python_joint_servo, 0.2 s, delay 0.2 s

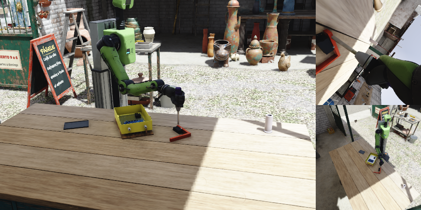R joints 37 8 73 -31 -86, 779 -291 939, 72 -68 -13, 66 73 -16, 0, tips 36 65 102, 20 36 71, 6 35 70, -9 31 66. Torso joints 638. Base. Camera 1752 -1647 1590, -60 71 -37, 77 63 -3
arm.servo_j([0.641, 0.143, 1.268, -0.545, -1.509])
arm.gripper.move(0.000)
arm.move_thumb(0.036, 0.065, 0.102)
arm.move_index(0.020, 0.036, 0.071)
arm.move_middle(0.006, 0.035, 0.070)
arm.move_ring(-0.009, 0.031, 0.066)
torso.move(0.638)
base.move(0.000, 0.000, 0.000)

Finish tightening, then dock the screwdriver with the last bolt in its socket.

arm.servo_j([0.632, 0.137, 1.258, -0.524, -1.513])
arm.move_thumb(0.034, 0.070, 0.100)
arm.move_index(0.022, 0.046, 0.055)
arm.move_middle(0.005, 0.043, 0.057)
arm.move_ring(-0.011, 0.043, 0.050)
